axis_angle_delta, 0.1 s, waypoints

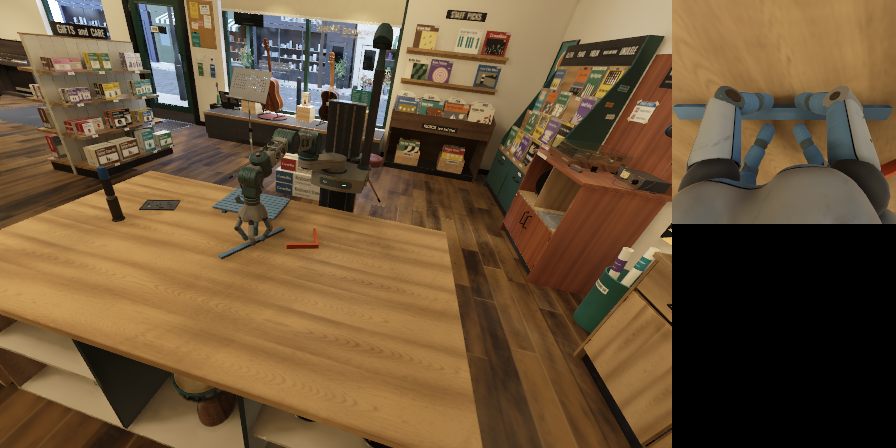R 712 -156 27, 0 0 -100, -34 94 0, 46, tips 0 -32 157, 33 0 158, 0 32 157, -32 0 158. Base. Camera 1578 340 695, -84 -16 -51, -24 96 10

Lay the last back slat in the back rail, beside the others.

position: 0.0 0.0 -0.3; rotation: -0.06 -0.24 -0.97 0.5; gripper: 4.6; thumb: 0.0 0.0 0.0; index: 0.0 0.0 0.0; middle: 0.0 0.0 0.0; ring: 0.0 0.0 0.0
base: 0.0 0.0 0.0
